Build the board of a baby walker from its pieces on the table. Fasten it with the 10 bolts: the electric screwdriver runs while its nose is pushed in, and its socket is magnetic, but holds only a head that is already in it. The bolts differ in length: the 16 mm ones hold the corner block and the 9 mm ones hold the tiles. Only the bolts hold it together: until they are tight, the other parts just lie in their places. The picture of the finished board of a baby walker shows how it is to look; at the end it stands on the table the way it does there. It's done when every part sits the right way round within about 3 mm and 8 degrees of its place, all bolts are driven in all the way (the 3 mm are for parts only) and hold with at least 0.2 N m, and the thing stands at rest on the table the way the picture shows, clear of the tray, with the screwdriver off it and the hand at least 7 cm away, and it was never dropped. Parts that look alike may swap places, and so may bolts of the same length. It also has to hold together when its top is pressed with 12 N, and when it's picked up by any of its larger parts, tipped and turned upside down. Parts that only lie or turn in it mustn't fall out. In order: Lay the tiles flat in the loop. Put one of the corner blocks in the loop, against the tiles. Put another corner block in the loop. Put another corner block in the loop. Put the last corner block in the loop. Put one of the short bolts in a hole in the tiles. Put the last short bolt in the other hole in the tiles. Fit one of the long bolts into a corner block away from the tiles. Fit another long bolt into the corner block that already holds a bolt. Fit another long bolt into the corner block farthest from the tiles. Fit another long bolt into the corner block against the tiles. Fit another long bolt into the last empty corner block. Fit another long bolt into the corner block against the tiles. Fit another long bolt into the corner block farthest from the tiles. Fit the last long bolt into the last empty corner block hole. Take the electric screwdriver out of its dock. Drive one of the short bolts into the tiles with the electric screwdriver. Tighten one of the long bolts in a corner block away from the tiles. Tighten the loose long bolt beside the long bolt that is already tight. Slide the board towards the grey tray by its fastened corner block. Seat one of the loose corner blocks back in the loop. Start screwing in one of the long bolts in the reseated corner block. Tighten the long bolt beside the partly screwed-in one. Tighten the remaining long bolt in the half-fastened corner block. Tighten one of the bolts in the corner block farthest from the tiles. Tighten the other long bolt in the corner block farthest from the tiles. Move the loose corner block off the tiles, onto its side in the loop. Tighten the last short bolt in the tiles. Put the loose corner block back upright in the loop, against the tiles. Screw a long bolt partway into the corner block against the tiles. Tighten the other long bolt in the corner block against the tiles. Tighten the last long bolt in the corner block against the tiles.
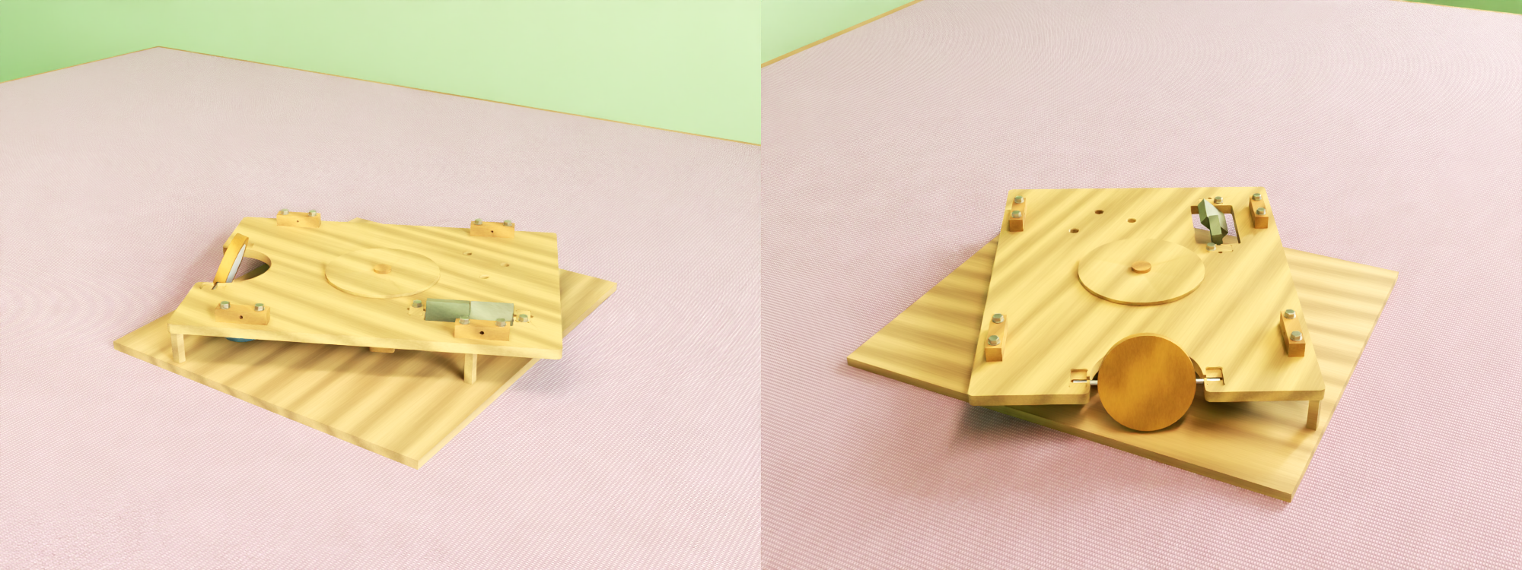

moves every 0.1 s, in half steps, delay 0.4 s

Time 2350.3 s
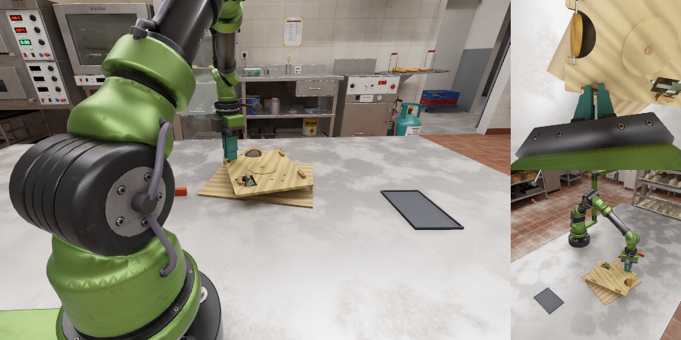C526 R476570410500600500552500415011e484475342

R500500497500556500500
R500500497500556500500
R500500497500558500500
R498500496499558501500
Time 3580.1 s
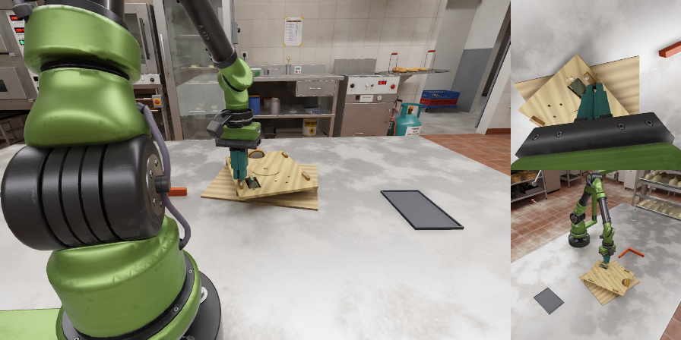C526 R485570376500600500405500531005e459459326

R503500497501560499500e478504504
R503500497500560500500
R503500497500562500500
R503500497499562499500
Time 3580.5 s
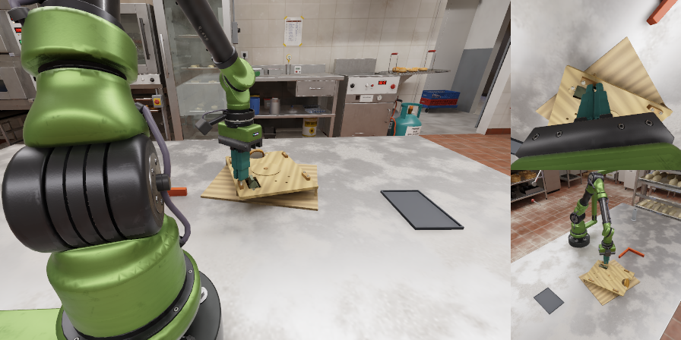C526 R486570376500600500428500570005e457460326

R503500497500554497500
R503500497501542499500
R501498499500528500500
R501498499499514499500
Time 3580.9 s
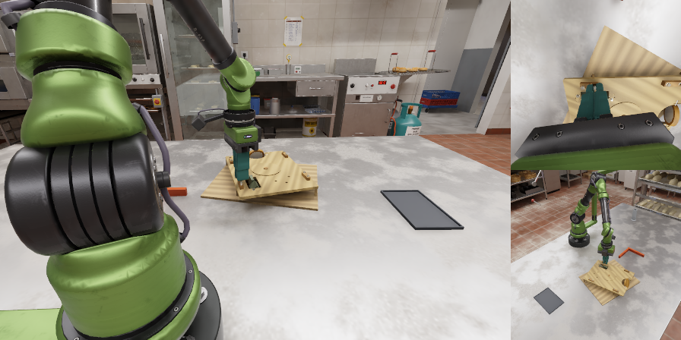C526 R486570375500600500466500594005e453461327

hold
hold
hold
R501500501500498500514
